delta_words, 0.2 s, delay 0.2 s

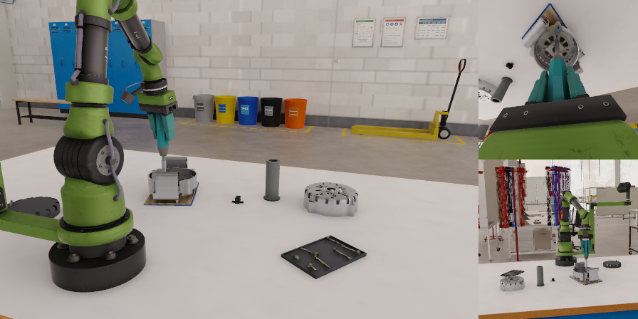R -208 202 1007, 11 98 19, -87 0 50, 36. Camera 383, 0 26 97, 100 -1 0

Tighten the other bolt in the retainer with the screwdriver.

R down 6 tipaway 0 close 36
